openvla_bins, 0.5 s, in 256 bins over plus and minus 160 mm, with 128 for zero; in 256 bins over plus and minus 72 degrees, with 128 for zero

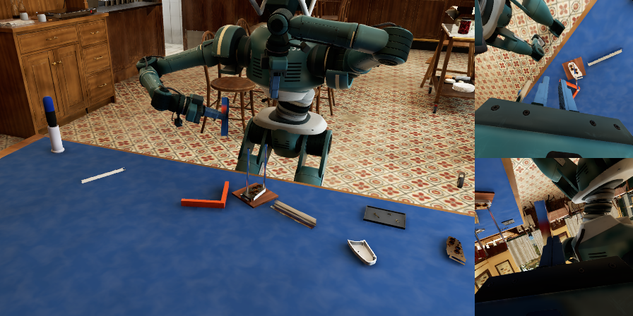R -53 -144 1356, 94 24 24, -6 -59 81, 0. L 109 -201 1201, -4 81 58, 5 58 -81, 20. Base. Camera 670, 1 -90 -44

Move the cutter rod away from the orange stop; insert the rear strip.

197 169 111 129 128 129 0 123 153 157 129 128 129 46 128 128 128
